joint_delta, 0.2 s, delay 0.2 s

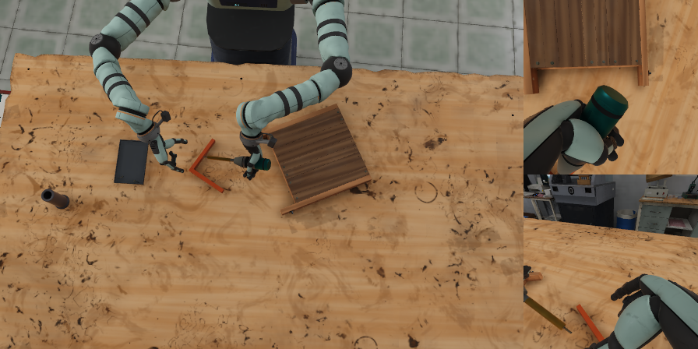R joints 92 62 -44 80 113 -82 81, 696 -164 166, -14 64 -75, 97 -7 -24, 49, tips 13 -2 104, 13 83 105, 5 36 62. L joints 111 37 -66 73 -145 97 8, 745 32 151, 90 -27 -36, 28 -28 92, 0, tips 12 -45 98, 19 -39 102, 4 -30 97. Torso joints 84. Base. Camera 1075 80 1466, -25 -1 -97, -5 100 1

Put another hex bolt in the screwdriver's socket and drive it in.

R467512522454496485326471t500521500i500481500m500500500 L433607545568522374412500t505490496i498510495m499502499 B500500500
